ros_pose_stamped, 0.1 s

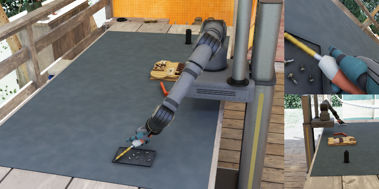R 273 437 11, 0 -1 -100, 80 -60 1, 0, tips 57 79 66, 17 26 69, 4 20 58. Base. Camera -47 1532 831, 25 -85 -46, -97 -26 -4
pose: {position: {x: 0.2727, y: 0.4368, z: 0.0113}, orientation: {x: 0.895, y: 0.446, z: -0.003, w: 0.005}}
gripper: {position: 0.0000}
thumb: {thumb_x: 0.0568, thumb_y: 0.0795, thumb_z: 0.0655}
index: {index_x: 0.0172, index_y: 0.0265, index_z: 0.0693}
middle: {middle_x: 0.0039, middle_y: 0.0204, middle_z: 0.0576}
base: {forward: 0.0000, left: 0.0000, turn_left: 0.000}

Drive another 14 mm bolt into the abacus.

pose: {position: {x: 0.2705, y: 0.4334, z: 0.0157}, orientation: {x: 0.895, y: 0.447, z: -0.004, w: 0.006}}
thumb: {thumb_x: 0.0543, thumb_y: 0.0798, thumb_z: 0.0675}
index: {index_x: 0.0174, index_y: 0.0256, index_z: 0.0617}
middle: {middle_x: 0.0046, middle_y: 0.0247, middle_z: 0.0507}
base: {forward: 0.0001, left: -0.0001, turn_left: 0.000}
